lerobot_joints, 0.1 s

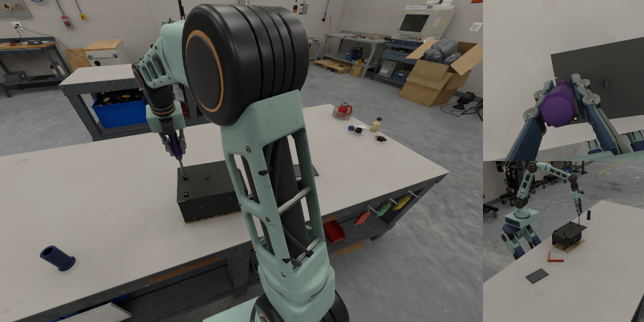R joints -17 20 3 89 -7 57 22, 576 160 299, 27 0 -96, 0 -100 0, 27. Torso joints 305. Base. Camera 1 108 691, 72 -25 -65, -32 -95 0
{"j1.pos": -16.5, "j2.pos": 19.8, "j3.pos": 2.8, "j4.pos": 88.6, "j5.pos": -7.0, "j6.pos": 57.0, "j7.pos": 22.0, "grip.pos": 20, "t1.pos": 305.0, "forward.pos": 0.0, "left.pos": 0.0, "turn_left.pos": 0.0}

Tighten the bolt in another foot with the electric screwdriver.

{"j1.pos": -16.4, "j2.pos": 19.6, "j3.pos": 2.8, "j4.pos": 88.8, "j5.pos": -6.9, "j6.pos": 57.0, "j7.pos": 21.9, "grip.pos": 0, "t1.pos": 305.1, "forward.pos": 0.0, "left.pos": 0.0, "turn_left.pos": 0.0}
